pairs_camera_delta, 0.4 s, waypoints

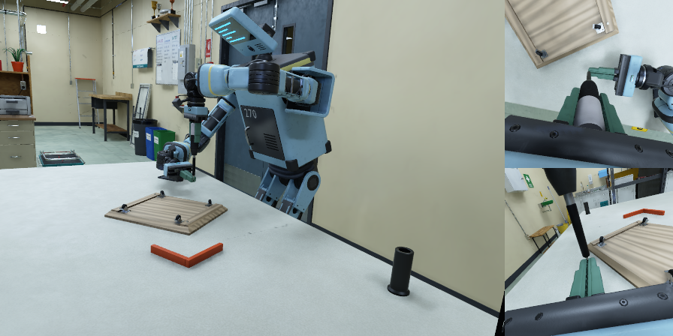R -233 42 1416, 66 35 -66, -73 9 -68, 1. L -216 -110 1377, -6 98 20, -55 -20 81, 31. Base. Camera 419, 6 -98 -20

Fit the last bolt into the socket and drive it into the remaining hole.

R: position x=+1 y=-1 z=-3 rotation rx=-5.4 ry=+0.7 rz=-4.9 grip=-1 | L: position x=+1 y=+5 z=+1 rotation rx=+0.3 ry=+0.1 rz=-0.3 grip=-31 | base forward=+0 left=+0 turn_left=+0.0
